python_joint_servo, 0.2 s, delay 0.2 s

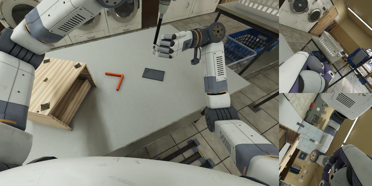R joints 46 13 -14 90 116 -93 -129, 514 -7 338, 27 96 -13, -95 28 11, 0, tips 18 40 105, 19 53 107, 7 44 64, -10 42 57, -22 41 52. L joints 89 29 -61 111 58 -41 123, 518 -106 525, -7 -99 -12, -100 7 1, 0, tips 35 -65 102, 20 -40 66, 5 -39 66, -9 -34 62, -22 -32 59. Torso joints 643. Base. Camera 123 6 585, 58 5 -81, 9 -100 0
right.servo_j([0.807, 0.221, -0.251, 1.576, 2.025, -1.624, -2.249])
right.gripper.move(0.000)
right.move_thumb(0.018, 0.040, 0.105)
right.move_index(0.019, 0.053, 0.107)
right.move_middle(0.007, 0.044, 0.064)
right.move_ring(-0.010, 0.042, 0.057)
right.move_little(-0.022, 0.041, 0.052)
left.servo_j([1.558, 0.514, -1.072, 1.930, 1.009, -0.721, 2.155])
left.gripper.move(0.000)
left.move_thumb(0.035, -0.065, 0.102)
left.move_index(0.020, -0.040, 0.066)
left.move_middle(0.005, -0.039, 0.066)
left.move_ring(-0.009, -0.034, 0.062)
left.move_little(-0.022, -0.032, 0.059)
torso.move(0.643)
base.move(0.000, 0.000, 0.000)

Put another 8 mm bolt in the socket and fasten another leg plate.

right.servo_j([0.806, 0.221, -0.251, 1.577, 2.025, -1.623, -2.249])
right.move_thumb(0.018, 0.043, 0.104)
right.move_index(0.020, 0.049, 0.105)
right.move_ring(-0.011, 0.042, 0.057)
right.move_little(-0.021, 0.041, 0.052)
left.servo_j([1.546, 0.521, -1.074, 1.944, 0.998, -0.721, 2.157])
left.move_thumb(0.034, -0.067, 0.101)
left.move_index(0.021, -0.047, 0.056)
left.move_middle(0.006, -0.046, 0.056)
left.move_ring(-0.010, -0.044, 0.054)
left.move_little(-0.022, -0.042, 0.048)
